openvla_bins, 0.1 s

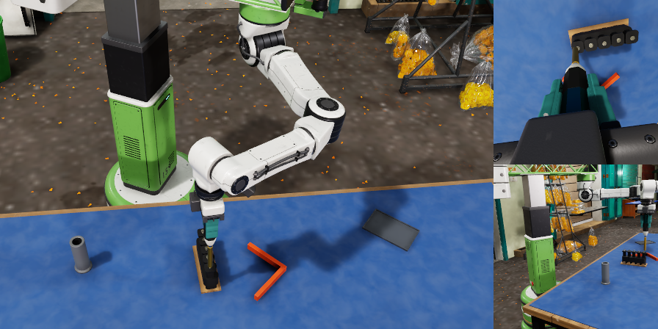R -88 150 1325, -5 73 68, -22 -68 70, 30. Base. Camera 1275, 5 -73 -68

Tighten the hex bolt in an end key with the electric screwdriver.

128 127 129 128 128 128 0 128 128 128
